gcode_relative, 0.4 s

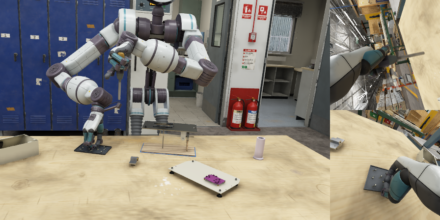R 617 -353 3, 7 11 -99, 82 -57 -1, 0, tips 24 46 133, 27 70 135, 9 54 93. L 793 -214 398, 78 47 -41, -55 83 -10, 0, tips 84 -118 98, 31 -50 97, 8 -46 75. Base. Camera 1966 -312 532, -95 20 -24, 19 98 6

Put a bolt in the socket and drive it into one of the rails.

T1 G91 G1 X0.6 Y-0.3 Z-3.9
T1 M100 (thumb) 0.0 1.6 0.4
T1 M100 (index) -0.3 -2.4 0.6
